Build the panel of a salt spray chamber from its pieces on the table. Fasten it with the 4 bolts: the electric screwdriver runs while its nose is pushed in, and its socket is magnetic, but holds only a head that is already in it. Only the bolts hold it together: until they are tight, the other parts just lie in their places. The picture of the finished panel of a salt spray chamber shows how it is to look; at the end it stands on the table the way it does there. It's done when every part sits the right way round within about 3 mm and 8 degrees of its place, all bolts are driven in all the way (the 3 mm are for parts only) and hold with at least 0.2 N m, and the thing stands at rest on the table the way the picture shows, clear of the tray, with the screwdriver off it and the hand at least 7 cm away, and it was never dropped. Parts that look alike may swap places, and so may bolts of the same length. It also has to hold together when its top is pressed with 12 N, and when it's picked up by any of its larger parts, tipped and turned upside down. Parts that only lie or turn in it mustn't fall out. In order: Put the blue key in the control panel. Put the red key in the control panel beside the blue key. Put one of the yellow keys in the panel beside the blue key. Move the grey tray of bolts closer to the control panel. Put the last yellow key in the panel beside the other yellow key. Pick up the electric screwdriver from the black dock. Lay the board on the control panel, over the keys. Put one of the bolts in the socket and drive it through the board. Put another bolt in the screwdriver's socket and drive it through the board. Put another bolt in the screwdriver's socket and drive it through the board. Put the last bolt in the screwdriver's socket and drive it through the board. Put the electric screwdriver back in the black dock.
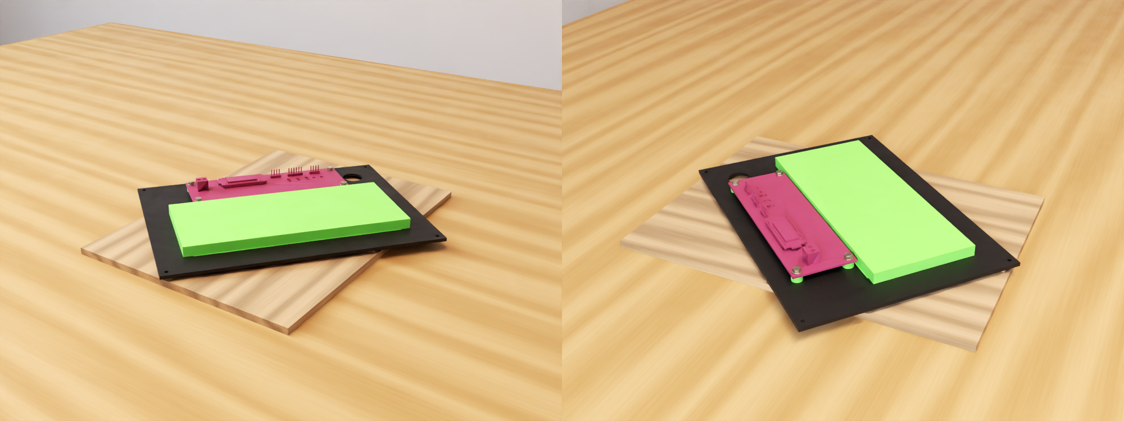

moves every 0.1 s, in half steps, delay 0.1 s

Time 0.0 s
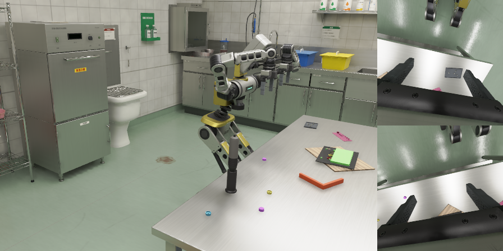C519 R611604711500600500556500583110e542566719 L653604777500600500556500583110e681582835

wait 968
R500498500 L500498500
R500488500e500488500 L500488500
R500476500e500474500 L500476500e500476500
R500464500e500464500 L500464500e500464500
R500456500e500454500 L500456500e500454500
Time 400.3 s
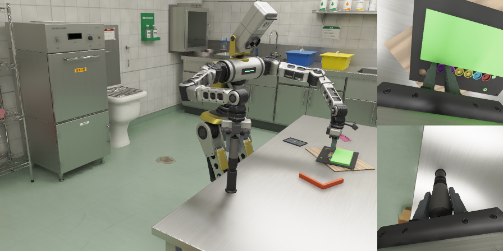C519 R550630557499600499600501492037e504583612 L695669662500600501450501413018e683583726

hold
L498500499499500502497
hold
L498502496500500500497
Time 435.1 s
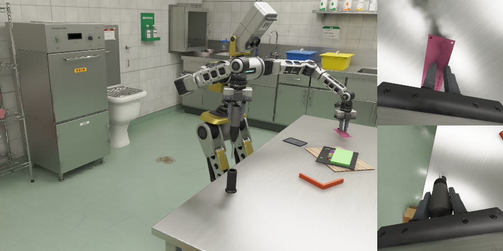C519 R551603573499600499600501492037e500576614 L736665731504600500600496497017e687577774

L471498461502552501500
L472498459502554501500
R500498500 L473498462502554501500
L473498462500552500500
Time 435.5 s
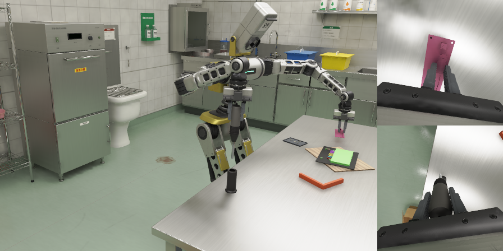C519 R551602573499600499600501492037e500576614 L730664722503600500591497458017e688576772

L471500461500552500500
L471498461501552498500
L470498463503552499500
L471496461502552501500
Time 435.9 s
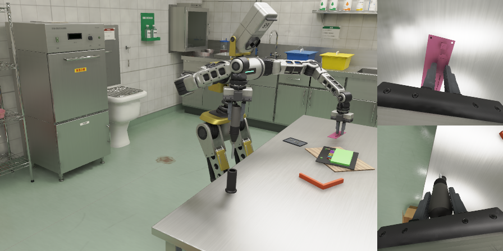C519 R551603573499600499600501492037e500576614 L723664713504600500564498423017e689576768

L471496461502552501500e504494476
L473496462500552500500
L473496462500552500500
L473498462500554500500
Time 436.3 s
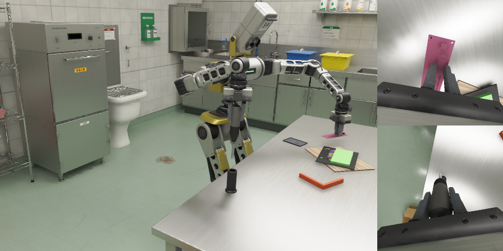C519 R551603573499600499600501492037e500576614 L718663705503600500534499406017e689576765

L473498462501554498500
L473498462503552499500
L470496463502552501500
L470498463502552501500
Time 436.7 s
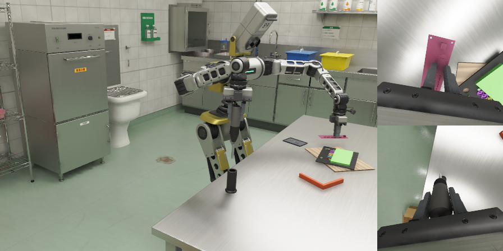C519 R551603573499600499600501492037e500576614 L711662696503600500489500401017e690576758

L471498461501552498500e500494468
L472498459501552498500
L471498461500552500500
L472502464502552501500
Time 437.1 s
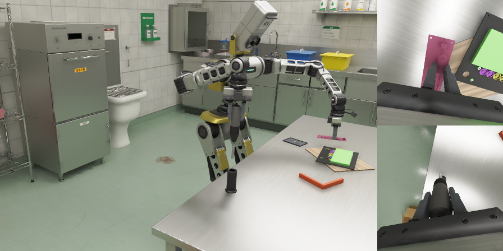C519 R551603573499600499600501492037e499575614 L706662688503600499456501410017e690575752

L472498464502552501500
L473496462500552500500
L471496461500552500500
L473496462501554498500
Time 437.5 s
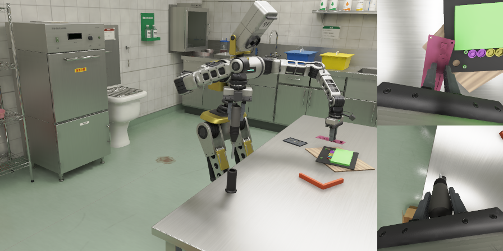C519 R551603573499600499600501492037e499575614 L699661679503600499421501439017e689576744

L473496462501554498500
L473496462500552500500
L473496462502552501500
L474496460501552498500e491496460
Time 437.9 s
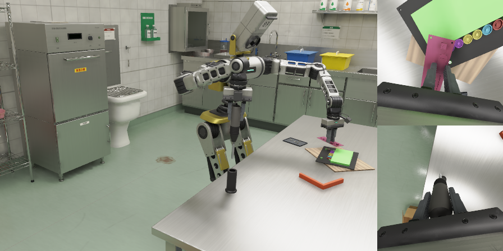C519 R551603573499600499600501492037e499575614 L694661671503600499405502470017e688577739

Re501504498 L474496460501552498500
L474496460501552498500
L473496462500552500500
L470500463502554501500
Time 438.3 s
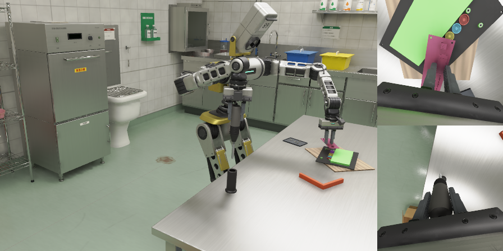C519 R551602573499600499600501492037e499575614 L687660661503600499401503514017e685577729

L471498461501554498500
L473504465501548498500
L480520477500534500500
L487532487500518500500
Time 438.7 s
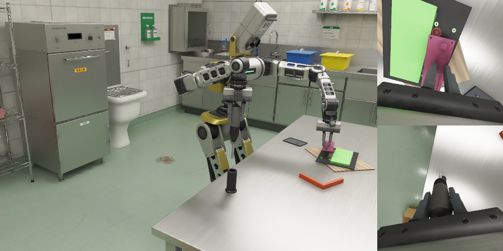C519 R551603573499600499600501492037e499575614 L681662654503600499412503547017e682579721

L496528495500508500500
L498516499
hold
hold
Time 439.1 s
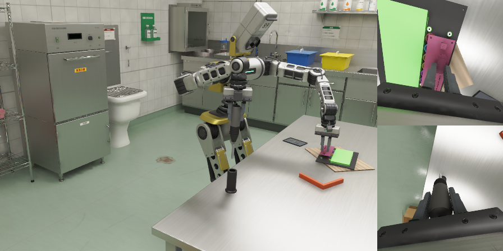C519 R551603573499600499600501492037e499575614 L681666653502600499414503550017e681581720

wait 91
L501502498
L500502493
L499504487501500503500
L498506482
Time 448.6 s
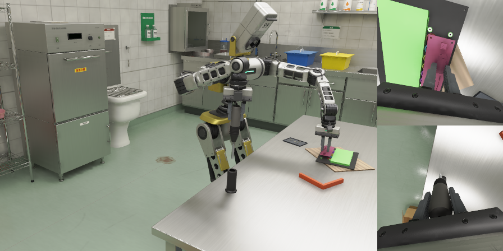C519 R551603573499600499600501492037e499575614 L681666653502600499413503550017e681582719

L498510484501500503500
L498510492
L501508498
L502506501
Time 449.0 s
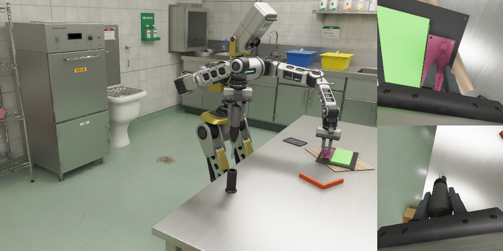C519 R551603573499600499600501492037e499575614 L681668650500600500413500550017e678584716

L502504501
L500502500
hold
hold
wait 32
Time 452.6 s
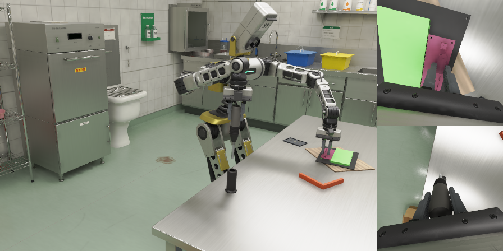C519 R551603573499600499600501492037e499575614 L681669649500600499413501550017e678584716

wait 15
L500502500500500500515
L500502500500500500509
hold
hold
hold
